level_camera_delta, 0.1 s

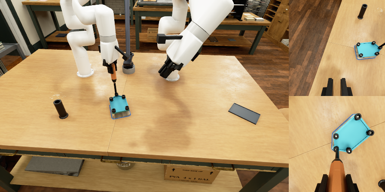R -168 432 748, 0 100 -1, -43 -1 -90, 27. L 83 307 516, -57 82 -11, -19 0 98, 11. Camera 1427, 0 64 77, 100 -1 0

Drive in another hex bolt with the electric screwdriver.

R499507502502500500473
